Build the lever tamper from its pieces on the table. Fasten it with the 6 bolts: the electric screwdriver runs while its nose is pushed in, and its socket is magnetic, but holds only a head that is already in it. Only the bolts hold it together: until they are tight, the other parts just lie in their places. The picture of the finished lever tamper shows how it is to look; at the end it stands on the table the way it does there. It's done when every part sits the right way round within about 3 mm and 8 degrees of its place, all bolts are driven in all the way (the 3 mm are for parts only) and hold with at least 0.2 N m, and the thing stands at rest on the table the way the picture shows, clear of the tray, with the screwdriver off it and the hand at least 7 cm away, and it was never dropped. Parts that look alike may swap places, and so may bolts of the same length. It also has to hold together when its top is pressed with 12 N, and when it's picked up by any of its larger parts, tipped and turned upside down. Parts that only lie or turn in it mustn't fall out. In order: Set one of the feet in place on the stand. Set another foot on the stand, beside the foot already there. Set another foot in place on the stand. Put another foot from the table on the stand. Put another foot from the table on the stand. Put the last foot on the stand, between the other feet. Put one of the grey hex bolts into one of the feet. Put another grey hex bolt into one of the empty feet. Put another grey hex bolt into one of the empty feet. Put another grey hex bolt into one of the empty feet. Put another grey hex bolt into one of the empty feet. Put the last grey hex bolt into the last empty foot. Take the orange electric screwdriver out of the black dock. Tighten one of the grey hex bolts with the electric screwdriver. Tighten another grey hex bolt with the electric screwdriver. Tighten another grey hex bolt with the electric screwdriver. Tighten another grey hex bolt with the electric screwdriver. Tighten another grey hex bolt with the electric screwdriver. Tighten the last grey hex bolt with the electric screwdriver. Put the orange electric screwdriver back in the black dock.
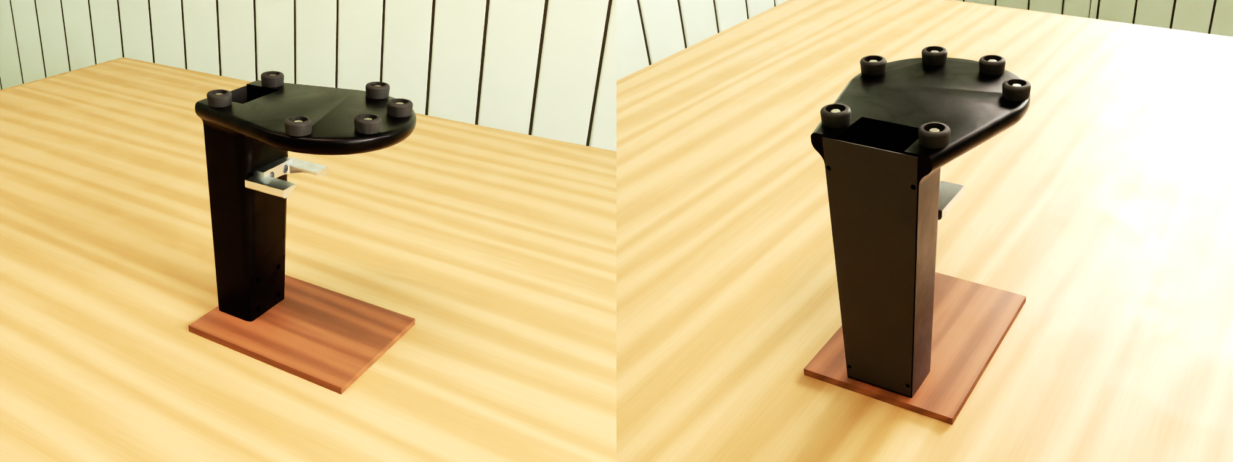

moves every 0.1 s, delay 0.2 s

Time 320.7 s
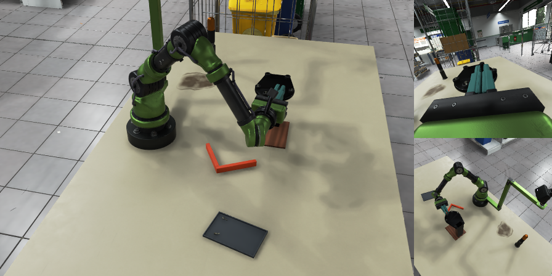C537 R560667533542488590591501458006e492616507

R500501501495497502500
R499501501494500503500
R500501500495503502500
R501502499498505501500
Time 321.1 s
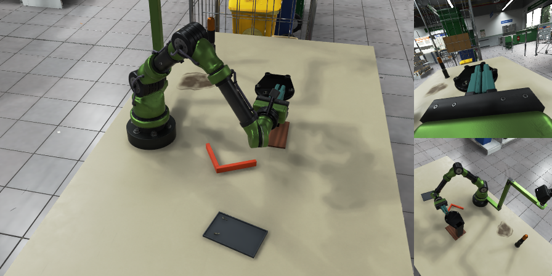C537 R560667533539492592592500461006e492615508

R501502498501505500500
R500501499504503498500
R500500500503500498500
R500500500500497500500
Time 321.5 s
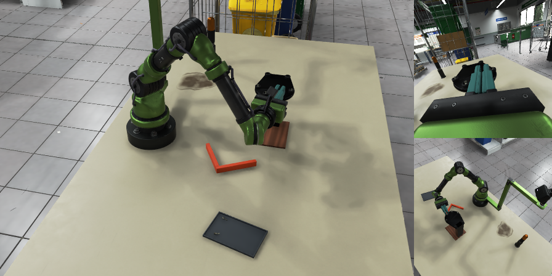C537 R560668532544491589590500456006e492614509

hold
hold
R501500500500499500500
hold
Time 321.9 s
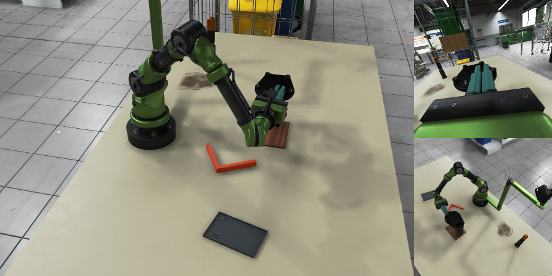C537 R560668532542491590591500458006e492615508

R500500500
hold
hold
hold
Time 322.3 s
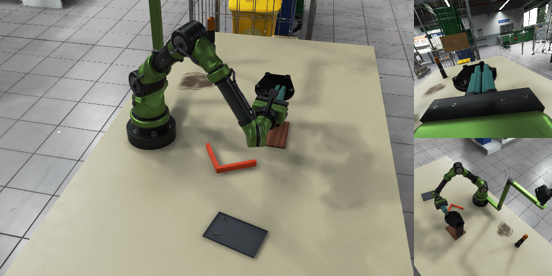C537 R560668532541491591591500459006e492615508

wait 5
R500501500
R501502500501501500500
R501503500
hold
hold
